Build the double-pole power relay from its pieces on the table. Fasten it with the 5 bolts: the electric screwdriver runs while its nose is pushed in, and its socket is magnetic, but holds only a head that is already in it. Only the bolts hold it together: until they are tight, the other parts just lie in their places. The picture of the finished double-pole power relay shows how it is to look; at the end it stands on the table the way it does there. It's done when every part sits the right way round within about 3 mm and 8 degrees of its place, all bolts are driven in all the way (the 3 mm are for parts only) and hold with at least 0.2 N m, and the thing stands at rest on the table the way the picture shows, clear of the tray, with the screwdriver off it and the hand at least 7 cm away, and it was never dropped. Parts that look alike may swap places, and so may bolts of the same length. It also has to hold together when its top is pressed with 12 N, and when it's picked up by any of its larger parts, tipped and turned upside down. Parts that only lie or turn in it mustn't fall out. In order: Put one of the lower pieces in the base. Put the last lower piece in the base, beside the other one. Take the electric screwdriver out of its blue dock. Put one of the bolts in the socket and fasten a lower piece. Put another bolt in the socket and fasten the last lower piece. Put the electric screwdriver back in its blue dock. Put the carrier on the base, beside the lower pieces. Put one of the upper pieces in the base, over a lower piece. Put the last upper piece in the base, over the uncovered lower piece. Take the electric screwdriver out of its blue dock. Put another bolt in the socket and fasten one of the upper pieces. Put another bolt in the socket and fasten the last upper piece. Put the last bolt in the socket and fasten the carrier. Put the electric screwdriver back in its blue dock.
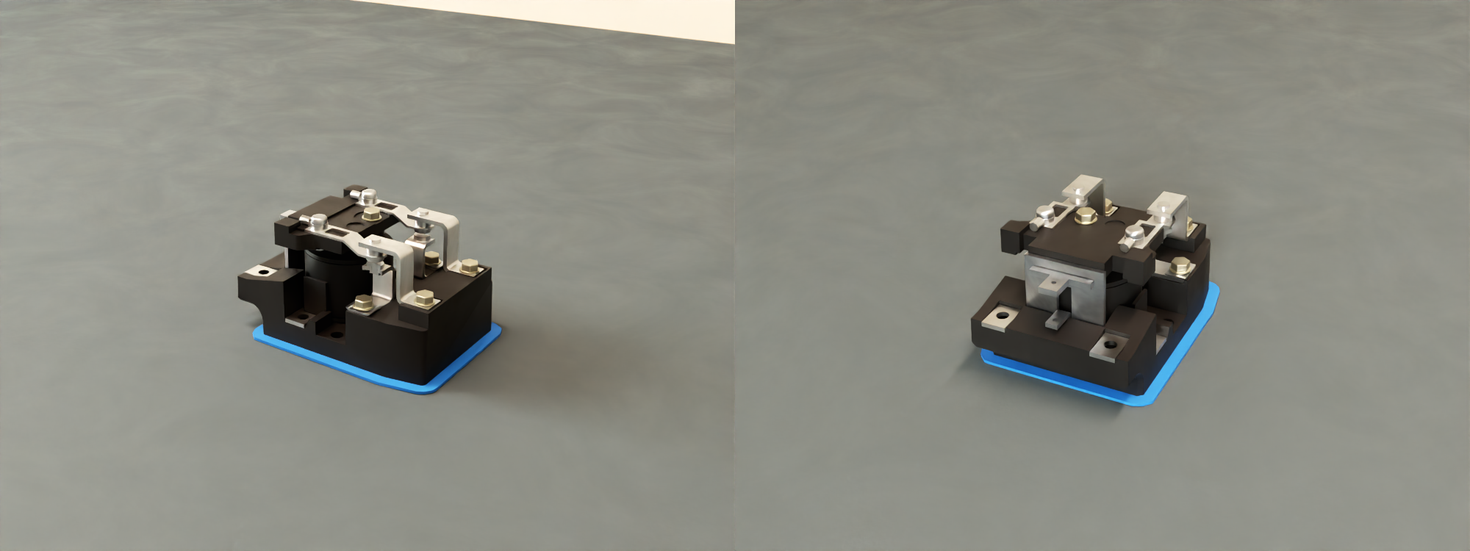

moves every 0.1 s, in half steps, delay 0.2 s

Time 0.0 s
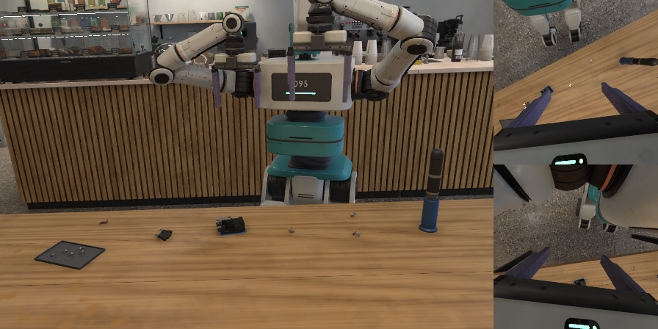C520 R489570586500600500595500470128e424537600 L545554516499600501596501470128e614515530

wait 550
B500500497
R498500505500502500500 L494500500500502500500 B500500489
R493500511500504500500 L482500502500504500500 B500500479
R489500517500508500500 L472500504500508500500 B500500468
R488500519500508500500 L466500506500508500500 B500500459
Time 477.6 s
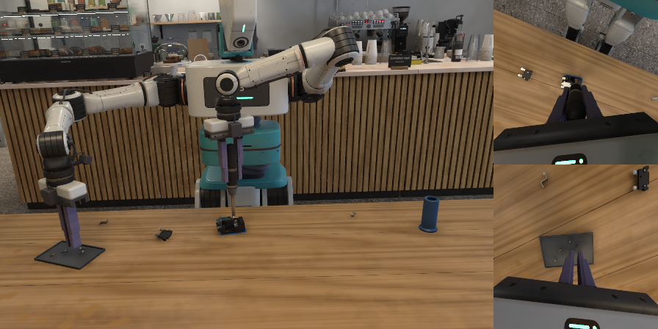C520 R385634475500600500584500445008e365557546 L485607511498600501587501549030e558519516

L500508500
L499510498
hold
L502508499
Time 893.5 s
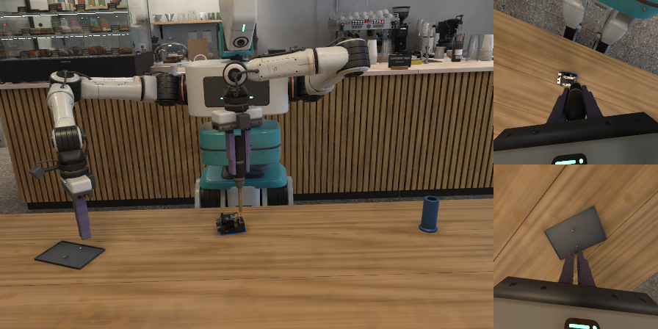C520 R387634485500600500442500581008e362543552 L491601510498600501587501549030e566526514

hold
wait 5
L500500500
L499504498
L499508496
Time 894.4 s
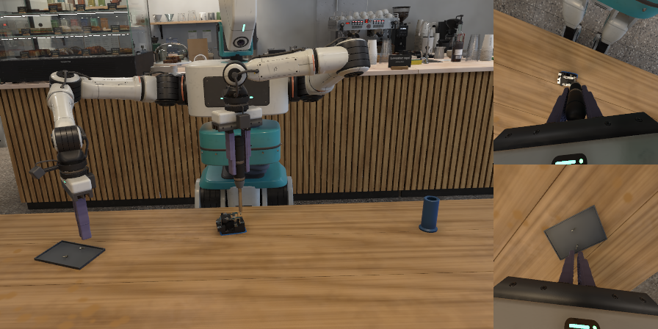C520 R387634485500600500442500581008e362543552 L491601510498600501587501549030e566526514

L497508499
L498506501
L500504500
L502504499
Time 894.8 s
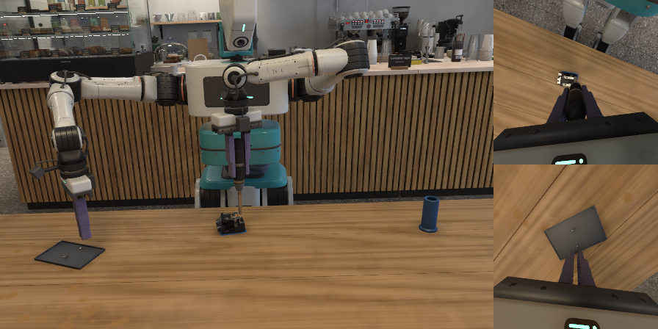C520 R387634485500600500442500581008e362543552 L490603510498600501587501549030e566527514

hold
L500498500
hold
hold
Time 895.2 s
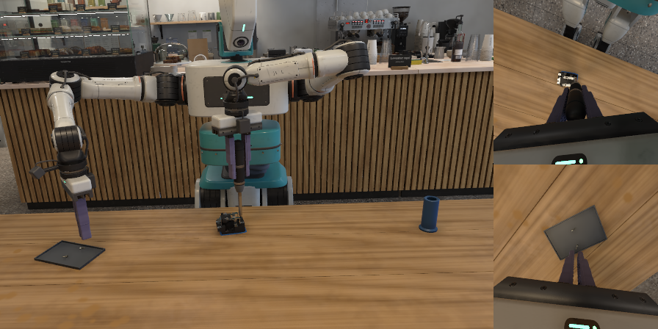C520 R387634485500600500442500581008e362543552 L491604509498600501587501549030e566528513

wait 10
L500500500
L501502502
L501502502
L500500500
hold
L497500499
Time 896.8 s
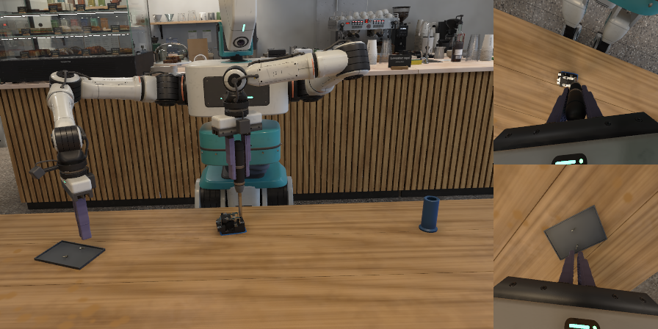C520 R387634485500600500442500581008e362543552 L491604510498600501587501549030e566528513

L500498500
L503498501
hold
L501498502
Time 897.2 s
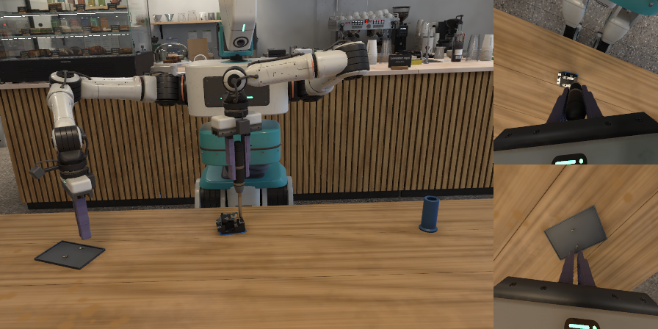C520 R387634485500600500442500581008e362543552 L491604510498600501587501549030e565528513

L499498503
hold
L498498501
L497498499
L499500498
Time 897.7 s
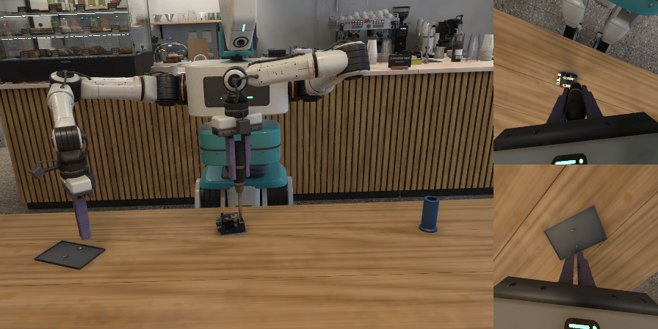C520 R387634485500600500442500581008e362543552 L491604510498600501587501549030e566528513

L502502499
L502504499
L502508499
L502510499
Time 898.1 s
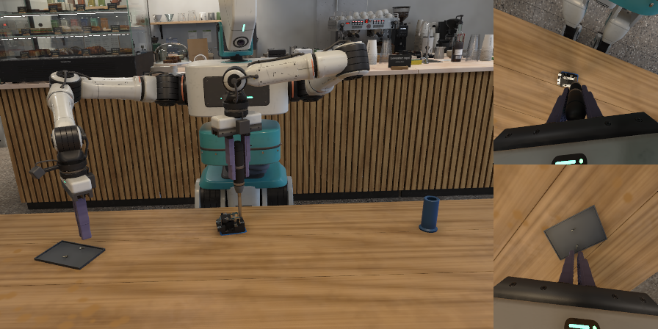C520 R387634485500600500442500581008e362543552 L490604510498600501587501549030e566528513

L502510499
L502510499
hold
L500508500
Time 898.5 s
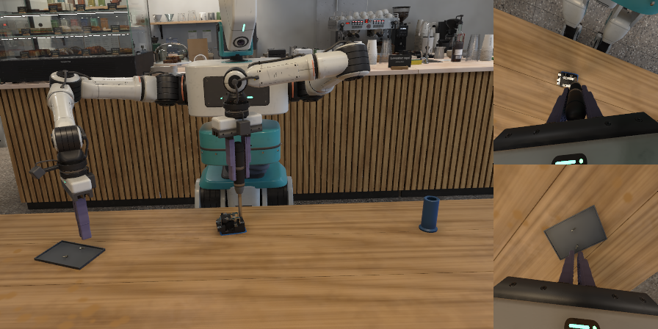C520 R387634485500600500442500581008e362543552 L491605510498600501587501549030e566529513

hold
L500508500
hold
L502508499
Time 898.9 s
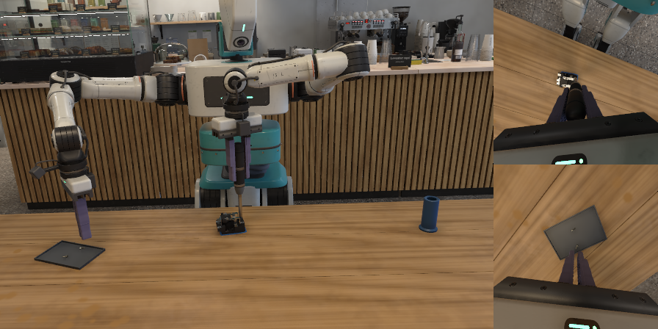C520 R387634485500600500442500581008e362543552 L491605510498600501587501549030e566529513

hold
hold
L500508500
hold
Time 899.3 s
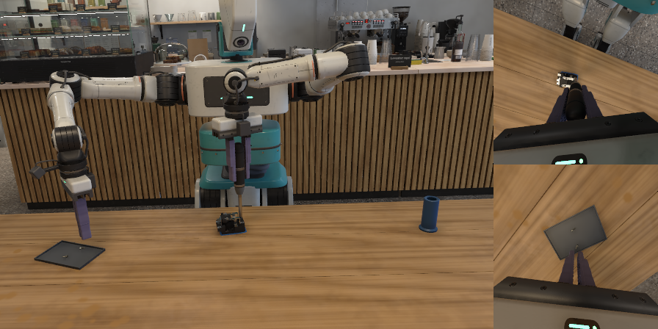C520 R387634485500600500442500581008e362543552 L491606510498600501587501549030e566529513

L499508498
hold
hold
hold
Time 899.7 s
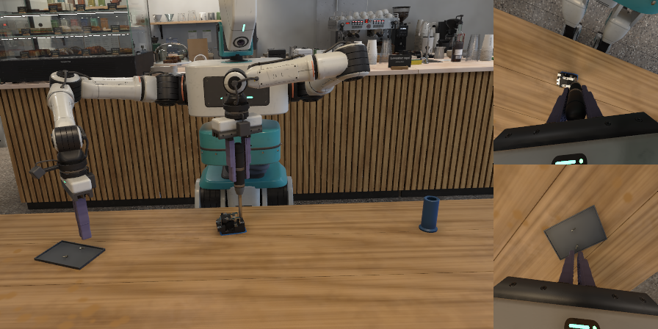C520 R387634485500600500442500581008e362543552 L491606510498600501587501549030e566529513

L500508500
hold
hold
hold
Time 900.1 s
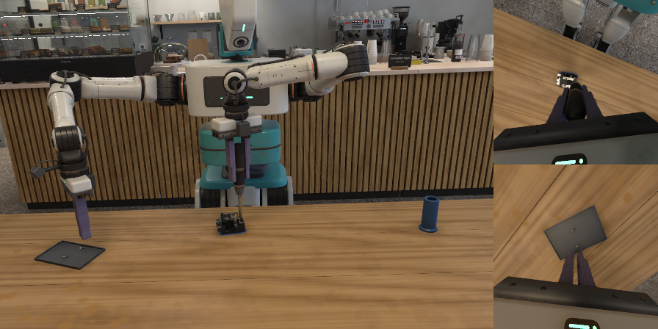C520 R387634485500600500442500581008e362543552 L491606510498600501587501549030e565529513

hold
hold
hold
L500508500
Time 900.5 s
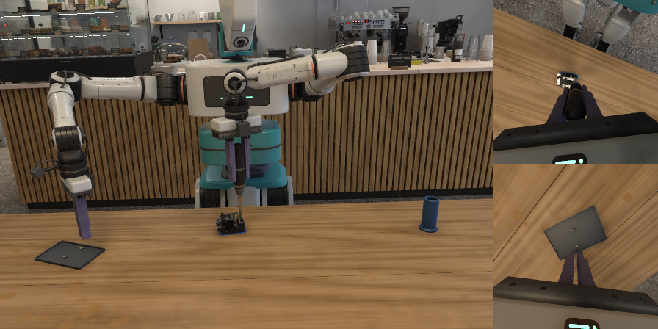C520 R387634485500600500442500581008e362543552 L491606510499600501587501549030e565529513

hold
hold
L499508498
hold
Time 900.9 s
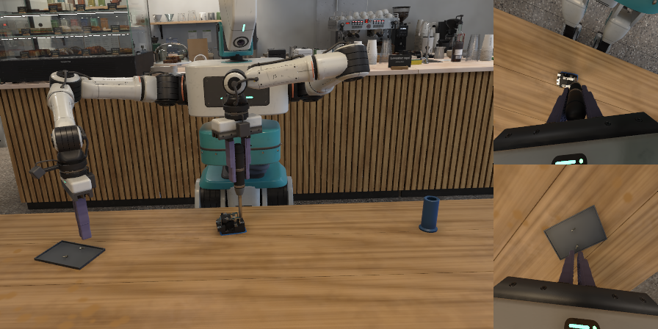C520 R387634485500600500442500581008e362543552 L491606510499600501587501549030e565529513

L500508500
L500508500
hold
hold
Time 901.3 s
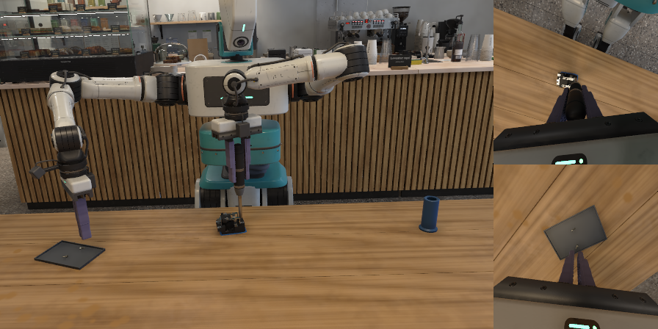C520 R387634485500600500442500581008e362543552 L490606510499600501587501549030e565529513

hold
hold
hold
hold
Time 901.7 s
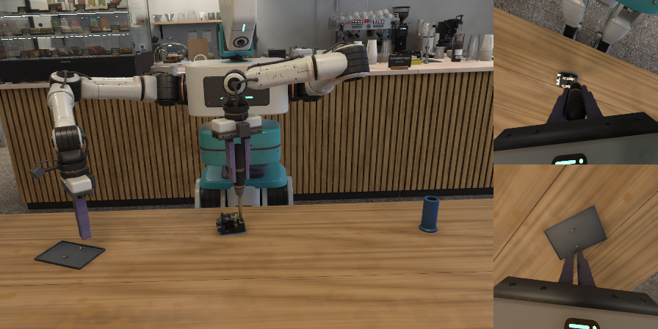C520 R387634485500600500442500581008e362543552 L490606510499600501587501549030e565529513

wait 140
R499502498501500497500 L499504498
R499506498506500492500 L499498498
R497510497513500483500 L500496500498498501500
R495514498519500474500 L500498500498492501500
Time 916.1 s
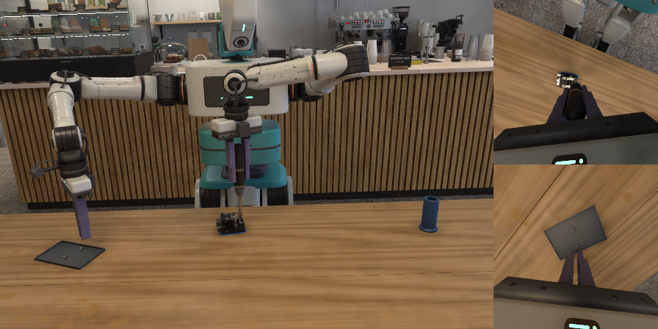C520 R387634485501600500442500581008e362543552 L490606510499600501587501549030e565529513

R492514496522502467500 L499498498500490500500
R490514495527502463500 L499494498500492500500
R492514494524502466500 L499492498
R496512495518502472500 L499488498
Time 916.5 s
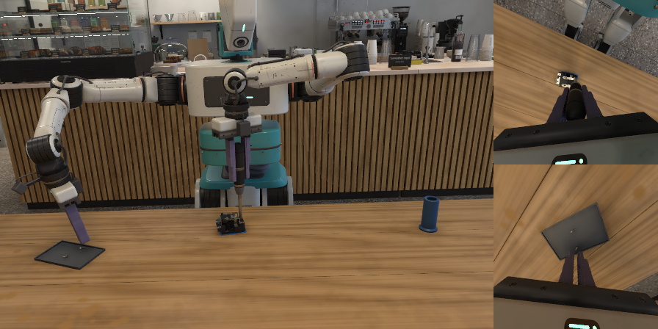C520 R386636484520597514442500582008e365547547 L491606510499600501585501553030e565529513

R497512499512500481500 L500486500
R503514501506500492500
R503512503
R501504502500500500500 L500500500
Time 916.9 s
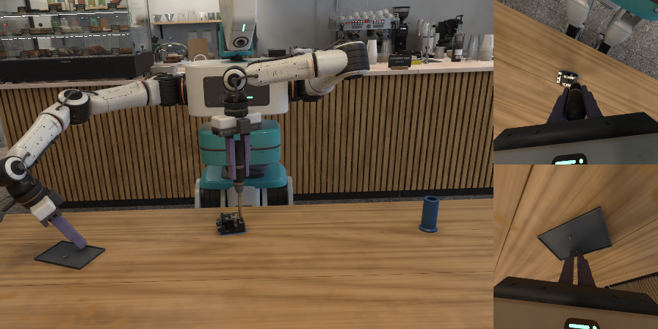C520 R385639484541587528443501582008e373556535 L490604510498600500584501554030e566528513

R498502501500500500497
hold
hold
R500502500500500500504 L500498500500498500500
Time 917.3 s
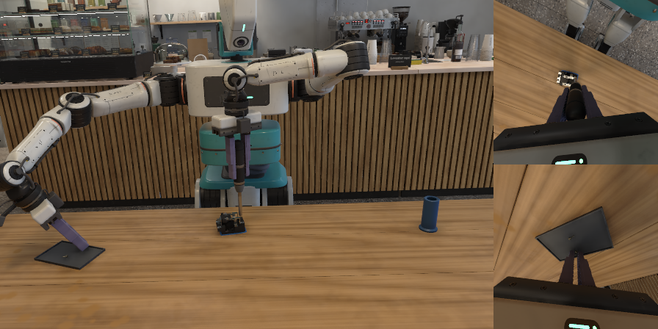C520 R386640484542586528443501582009e374557535 L491604509498600500584501554030e566528513

R500502500500500500504
hold
hold
hold
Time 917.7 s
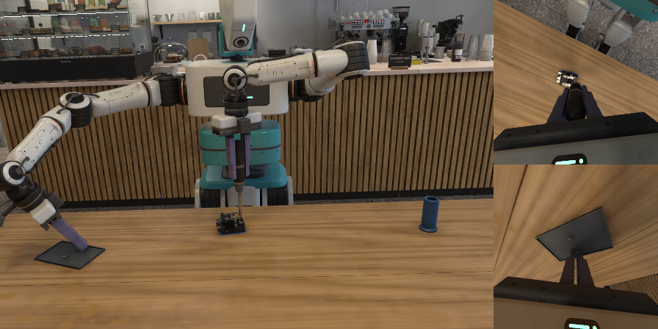C520 R386640484542586528443501582006e374557535 L491604509498600500584501555030e566528513

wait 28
R499498498
R498490494
R495486487
R494494477
R494504477
R495510487
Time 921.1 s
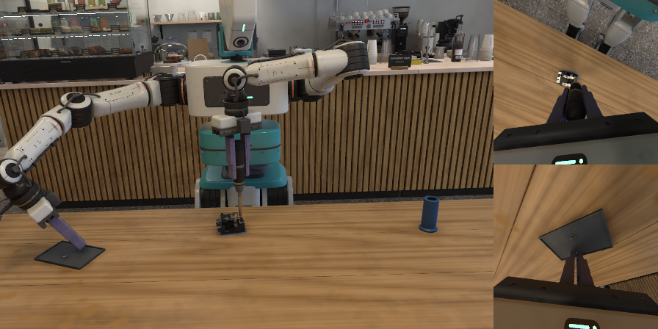C520 R385638482542587528443501582006e375557533 L491604510498600500584501555030e566528513

R499512496
R499506498
R499502498501500502514
R500500500501500502505
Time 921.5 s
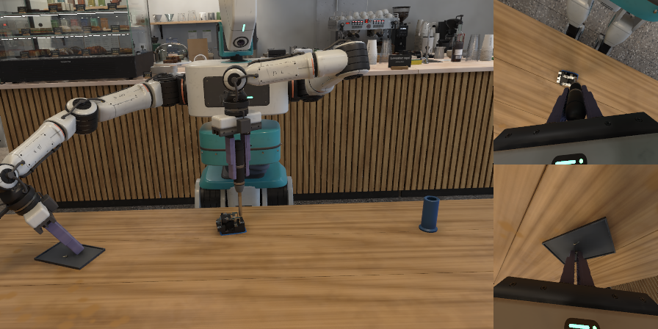C520 R385640479542586528443501582006e380561529 L491604509498600500584501555030e566528513

hold
R498500501500500500494
hold
hold
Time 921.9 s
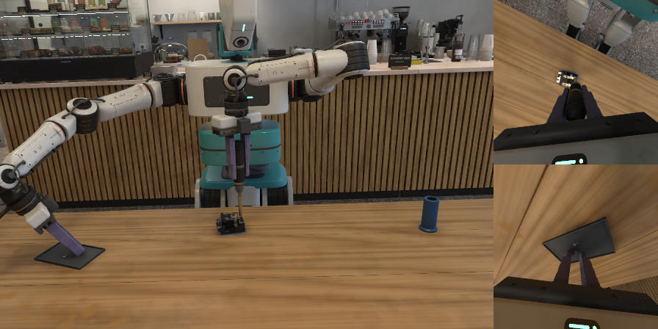C520 R385640479541587528443500582020e381561529 L491604509498600500584501555030e566528513

R500500500497500503500
R500500500490500514497
R501500502486500520500
R503500503484500521500
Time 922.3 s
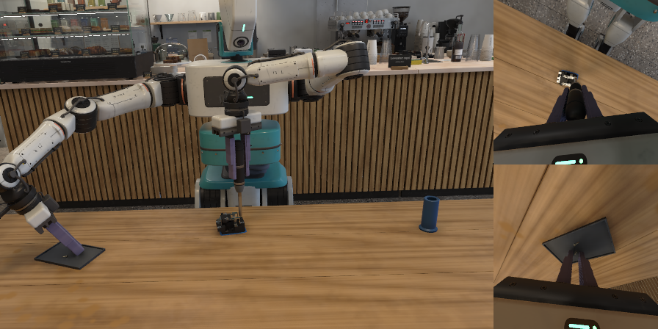C520 R384640479539588527443500582014e380560529 L491604509498600500584501555030e566528513

R503502501484502521500
R503502501485500522500
R503502503485500522500
R503502501484500521500
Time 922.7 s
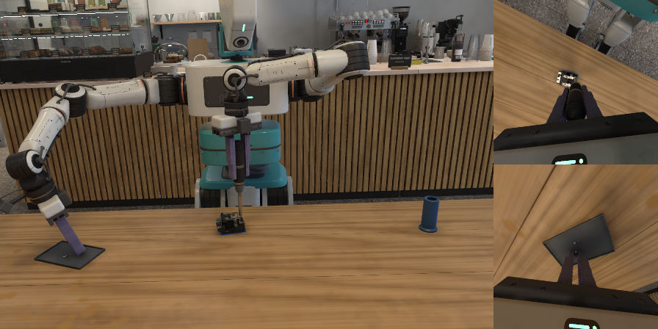C520 R385641479523596515443500582011e370551539 L491604509498600500584501555030e566528513

R503504501486500520500
R503506501486500522500e490496519
R503504501487500517500 Le501496502
R501502502494500508500e494504508
